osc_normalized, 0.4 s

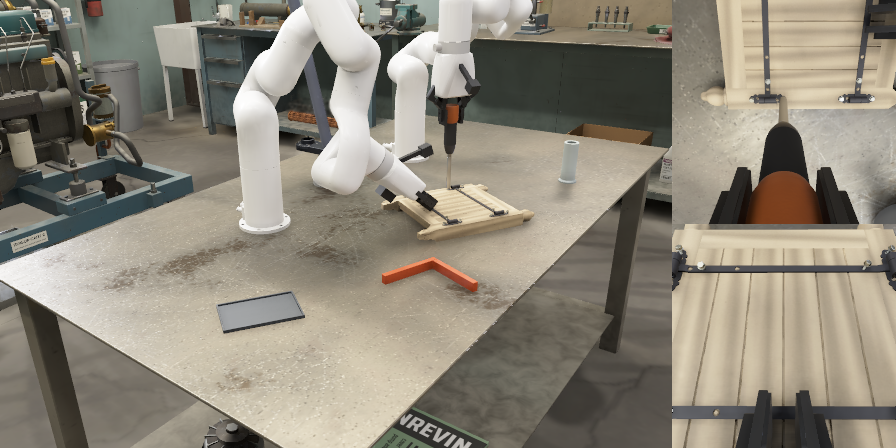R 374 -96 58, 38 65 -66, 86 -51 0, 14. L 351 60 231, 1 -1 -100, -52 -86 1, 37. Camera 1088 -1303 596, -58 71 -39, 78 62 -3

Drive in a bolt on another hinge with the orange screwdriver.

[0.000, 0.000, 0.000, 0.000, 0.000, 0.000, 0.68, -0.001, 0.002, -0.011, 0.000, 0.000, 0.000, 1.00]
